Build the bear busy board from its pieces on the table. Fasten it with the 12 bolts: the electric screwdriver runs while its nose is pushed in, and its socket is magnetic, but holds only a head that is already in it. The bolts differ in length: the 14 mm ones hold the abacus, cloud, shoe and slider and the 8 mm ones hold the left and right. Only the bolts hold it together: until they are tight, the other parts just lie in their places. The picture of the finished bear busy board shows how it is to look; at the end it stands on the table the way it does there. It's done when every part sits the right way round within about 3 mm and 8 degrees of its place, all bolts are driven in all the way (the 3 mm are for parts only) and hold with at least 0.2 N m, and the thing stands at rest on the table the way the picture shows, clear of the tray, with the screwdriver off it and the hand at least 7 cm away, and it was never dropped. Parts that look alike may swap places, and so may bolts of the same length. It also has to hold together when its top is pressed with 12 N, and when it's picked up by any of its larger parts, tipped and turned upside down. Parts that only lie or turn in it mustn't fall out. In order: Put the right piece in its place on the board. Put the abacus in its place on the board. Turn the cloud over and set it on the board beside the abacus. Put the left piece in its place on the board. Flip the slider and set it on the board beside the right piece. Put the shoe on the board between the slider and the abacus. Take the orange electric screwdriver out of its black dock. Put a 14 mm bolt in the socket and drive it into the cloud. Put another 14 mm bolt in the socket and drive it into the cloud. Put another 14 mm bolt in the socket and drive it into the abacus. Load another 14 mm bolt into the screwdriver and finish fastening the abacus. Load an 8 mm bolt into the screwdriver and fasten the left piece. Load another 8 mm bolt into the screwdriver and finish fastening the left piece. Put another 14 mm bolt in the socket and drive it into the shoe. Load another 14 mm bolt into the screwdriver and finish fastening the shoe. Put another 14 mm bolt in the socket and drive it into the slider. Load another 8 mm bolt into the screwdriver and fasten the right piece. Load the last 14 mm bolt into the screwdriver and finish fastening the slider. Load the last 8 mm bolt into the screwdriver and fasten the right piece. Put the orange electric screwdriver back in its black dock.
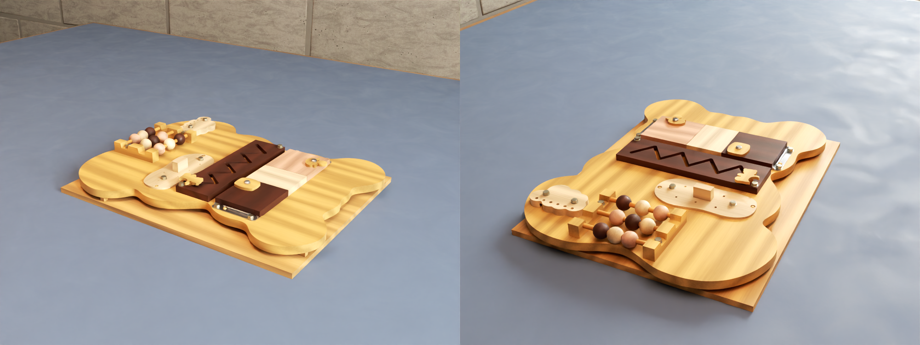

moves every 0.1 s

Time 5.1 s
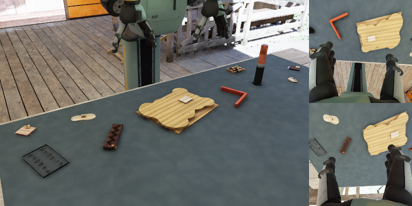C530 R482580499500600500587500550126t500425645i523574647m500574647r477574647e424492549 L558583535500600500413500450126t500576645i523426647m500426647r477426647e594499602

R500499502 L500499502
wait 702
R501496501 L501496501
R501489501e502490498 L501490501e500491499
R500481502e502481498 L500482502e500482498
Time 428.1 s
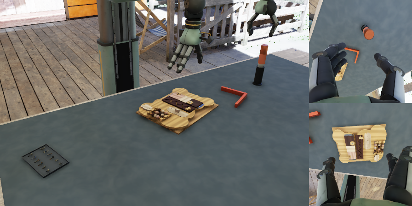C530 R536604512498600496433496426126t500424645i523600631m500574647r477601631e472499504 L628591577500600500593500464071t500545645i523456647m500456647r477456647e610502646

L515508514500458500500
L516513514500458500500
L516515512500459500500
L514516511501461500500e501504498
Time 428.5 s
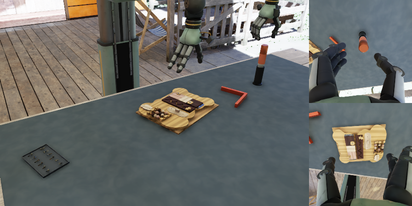C530 R536604512498600496433496426126t500424645i523600631m500574647r477601631e472499504 L636597583499600500596501526071t500545645i523456647m500456647r477456647e610505648

L510513508500470499500
L506508506500479499500
L503503504500488500500
hold
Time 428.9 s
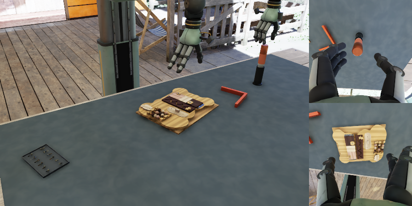C530 R536604512498600496433496426126t500424645i523600631m500574647r477601631e472498504 L639600585499600500586501552071t500545645i523456647m500456647r477456647e610506649

hold
hold
L498499500
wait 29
L498501499
L497507497500500499500
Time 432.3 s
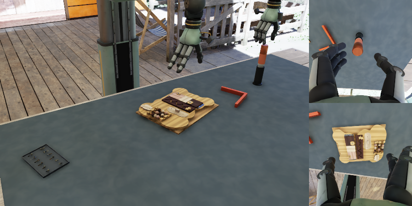C530 R536604512498600496433496426126t500424645i523600631m500574647r477601631e472498504 L639601584499600500586501551071t500545645i523456647m500456647r477456647e610507648

L496513496501500499500
L497518497
L498522499
L499526500
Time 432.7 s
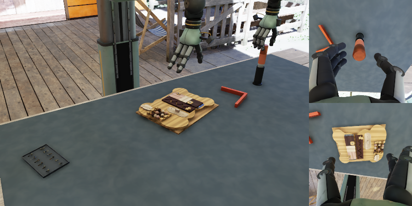C530 R536604512498600496433496426126t500424645i523600631m500574647r477601631e472498504 L639609583500600501586500551071t500545645i523456647m500456647r477456647e611509645

L498529500
L498530500
L498529500e501508487
L497526501
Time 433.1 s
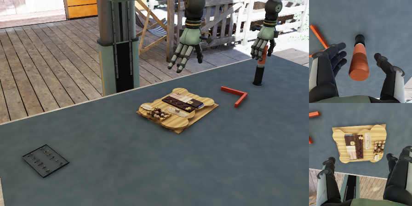C530 R536604512498600496433496426126t500424645i523600631m500574647r477601631e472498504 L638623583500600501586500551071t500545645i523456647m500456647r477456647e611513641

L497520502
L498512501
L499506501
L499504501
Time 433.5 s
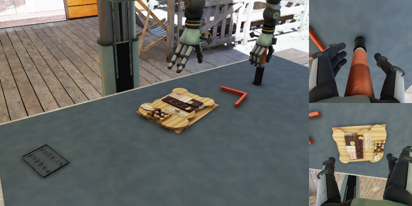C530 R536604512498600496433496426126t500424645i523600631m500574647r477601631e472498504 L638629583500600501586500551071t500545645i523456647m500456647r477456647e611515639

L499503501
hold
hold
L499501501t500499500i500501500m500501500r500501500
Lt500496500i500504500m500505500r500505500
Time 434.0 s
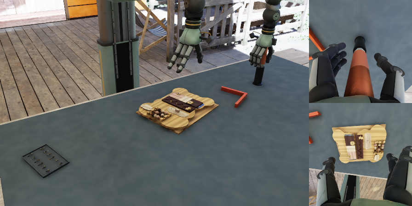C530 R536604512498600496433496426126t500424645i523600631m500574647r477601631e472499504 L638630583500600500586500551071t500545645i523456647m500456647r477456647e611516638

Li500505500
Lt500496500i500505500m500505500r500505500
Lt500495500i500505500m500505500r500505500
Li500505500m500505500r500505500
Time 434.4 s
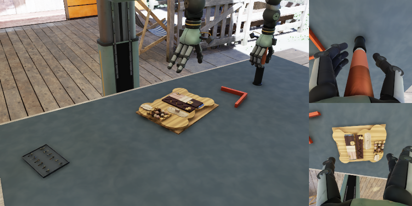C530 R536604512498600496433496426126t500424645i523600631m500574647r477601631e472499504 L638630583500600500586500551062t500541645i523461647m500462647r477462647e611516638

Lt500495500i500505500m500505500r500505500
Lt500495500i500505500m500505500r500505500
Lt500495500i500505500m500505500r500505500
Lt500494500i500505500m500506500r500505500
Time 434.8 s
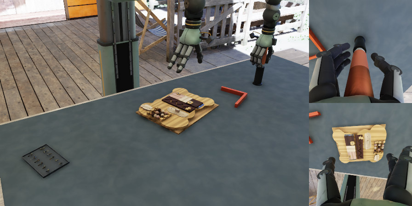C530 R536604512498600496433496426126t500424645i523600631m500574647r477601631e472499504 L638630583500600500586500551051t500536646i523467647m500467647r477467647e611516638

Lt500494500i500506500m500506500r500505500
Lt500494500i500506500m500506500r500505500
Lt500494500i500506500m500506500r500505500
Lt500494500i500506500m500506500r500505500
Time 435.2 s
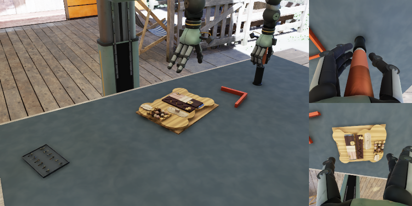C530 R536604512498600496433496426126t500424645i523600631m500574647r477601631e472499504 L638630583500600500586500551039t500530646i523473647m500474647r477473647e611516638

Lt500493499i500506499m500501499r500505500
Lt500493499i500506499r500505500
Lt500494499i500506500m500500499r500505500
Lt500495500r500505500
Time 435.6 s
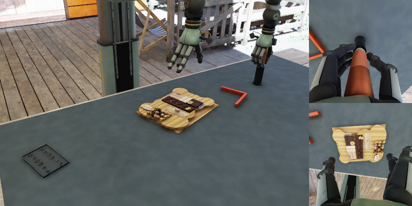C530 R536604512498600496433496426126t500424645i523600631m500574647r477601631e472499504 L638630583500600500586500551032t500523645i523480646m500474647r477478647e611516638

Lt500501500i500504500r500505500
Lt500501500i500505500r500505500
Li500505500m500501500r500505500
Li500505500r500505500
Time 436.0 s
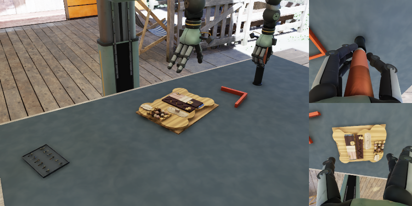C530 R536604512498600496433496426126t500424645i523600631m500574647r477601631e472499504 L638630583500600500586500551033t500524645i523485647m500473647r477484647e611516638

Li500505500r500505500
Li500505500r500505500
Li500505500r500505500
Li500506500r500505500
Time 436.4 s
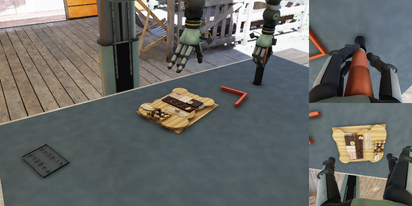C530 R536604512498600496433496426126t500424645i523600631m500574647r477601631e472499504 L638630583500600500586500551033t500524645i523490647m500473647r477489647e611516638

Li500506500r500505500
Lt500499500i500502500r500503500
Lt500491497i500504497m500505499r500504498
Lt500482493i500508495m500509498r500508496
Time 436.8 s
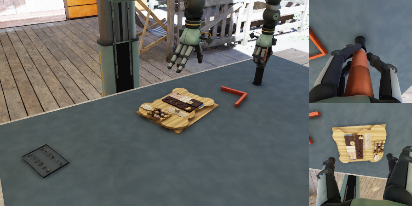C530 R536604512498600496433496426126t500424645i523600631m500574647r477601631e472499504 L638630583500600500586500551031t500523645i523493647m500474647r477493647e611516638

Lt500475489i500513493m500513496r500511494
Lt500477490m500513496
Lt500477490i500510496m500515496r500507497
Li500506498m500516495
Li500505498
Li500504498
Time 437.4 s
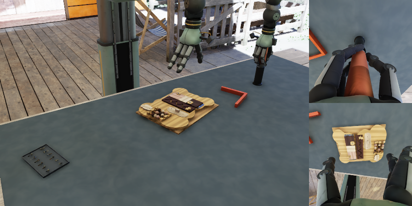C530 R536604512498600496433496426126t500424645i523600631m500574647r477601631e472499504 L639630583500600500586500551028t500520644i523499644m500475647r477497645e611516638

hold
L497496500
L497490500r500505498
L497483500
L498478501m500517495
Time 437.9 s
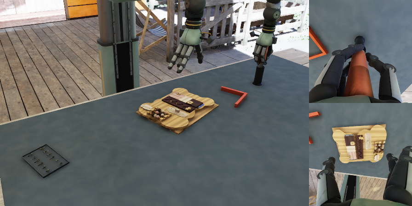C530 R537604512498600496433496426126t500424645i523600631m500574647r477601631e472498504 L638627583500600501586500551028t500519644i523498645m500474647r477497645e611515640

L498473501i500504498
L498468501
L499465502
L499465501m500518494
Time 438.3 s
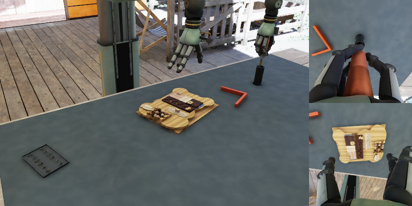C530 R536604512498600496433496426126t500424645i523600631m500574647r477601631e472498504 L638615584500600500586500551028t500519644i523498645m500474647r477497645e611511645

L499468501i500504499e499489503
L499474500
L499483500500500500500i500503499
hold
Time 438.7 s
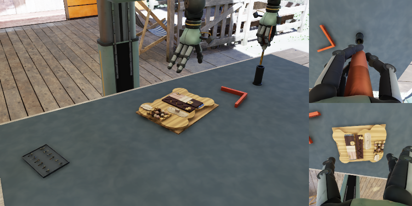C530 R536604512498600496433496426126t500424645i523600631m500574647r477601631e472499504 L639604584500600500586500551028t500519644i523498645m500474647r477497645e610507647

hold
hold
hold
Lr500505498
hold
hold
Li500502499
Lm500519494
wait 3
Lm500519493
Li500502500r500504498
hold
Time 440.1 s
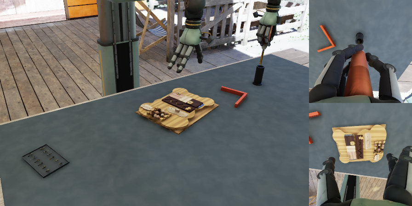C530 R536604512498600496433496426126t500424645i523600631m500574647r477601631e472499504 L639604584500600500586500551028t500519644i523498646m500474646r477497645e610507647

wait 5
Li500501499
Lm500520493
hold
Lr500504499
Li500501500
hold
Lr500504498 B500499500
B500490500
B500476500
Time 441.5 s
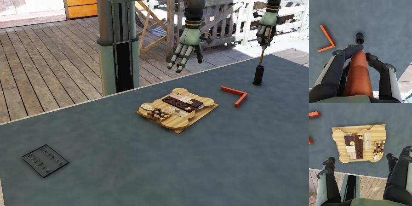C530 R536604512497600496433496426126t500424645i523600631m500574647r477601631e470499503 L638605583500600500586500551028t500519644i523498645m500474646r477497645e609507646

B500462500
B499451500
B499444499
B499441499
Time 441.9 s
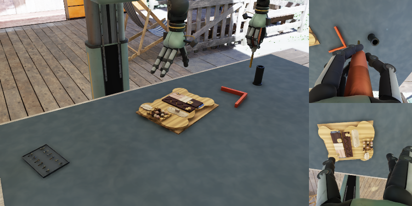C530 R517604500498600497433496426126t500424645i523600631m500574647r477601631e452499492 L619604572500600500586500551028t500519644i523498645m500474646r477497645e592507636

B500444499
Lr500503499 B500451500
B500463500
Lm500521492 B499475500
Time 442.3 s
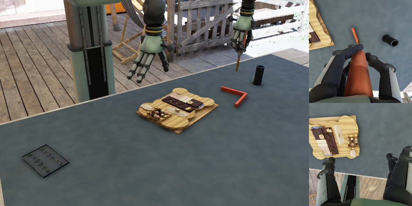C530 R498604489498600497433496426126t500424645i523600631m500574647r477601631e435499482 L601604561500600501586499551028t500519644i523498645m500474646r477496645e573507625

hold
Li500500501
hold
hold
